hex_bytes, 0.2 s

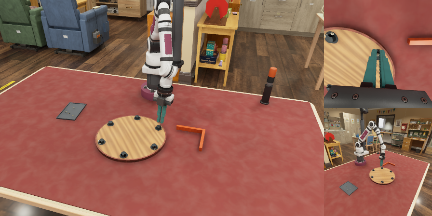R 1 675 950, -11 99 -2, 92 9 -38, 6. Camera 724, 1 54 84, 100 -1 0

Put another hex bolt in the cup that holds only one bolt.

801802855800800800FFC
